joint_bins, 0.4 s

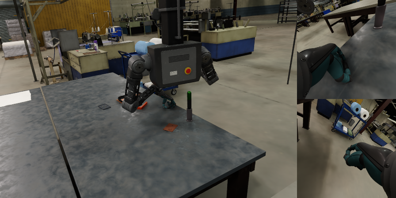R joints 24 33 -2 74 28 -57 5, 647 -493 65, 8 -2 -100, 98 -20 8, 0, tips 33 78 94, 28 110 122, 6 40 64, -10 38 59. L joints 12 15 -53 105 57 -90 -48, 225 -47 -3, -26 10 -96, 39 92 0, 20, tips 17 -22 107, 17 -72 108, 6 -43 74, -10 -40 66. Torso joints 344. Base. Camera -1380 630 772, 89 -28 -36, -32 -94 -8

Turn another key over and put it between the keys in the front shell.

128 128 128 128 128 128 128 0 128 128 128 128 128 128 128 128 128 128 128 128 128 128 128 127 128 129 127 41 128 124 128 128 132 128 128 128 128 128 128 128 128 128 128 128
